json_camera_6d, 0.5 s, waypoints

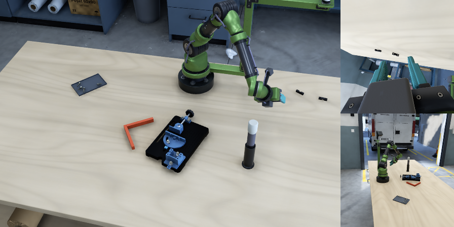R 438 -56 1708, 57 16 81, -82 3 57, 46. Camera 1287, -5 -71 -70
{"arm": {"position": [0.438, -0.056, 1.708], "rotation": [-0.073, 0.986, -0.148, -0.820, 0.025, 0.572], "gripper": 0.046}}

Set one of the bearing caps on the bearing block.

{"arm": {"position": [0.547, -0.130, 1.790], "rotation": [-0.255, 0.933, 0.254, -0.748, -0.357, 0.559], "gripper": 0.046}}
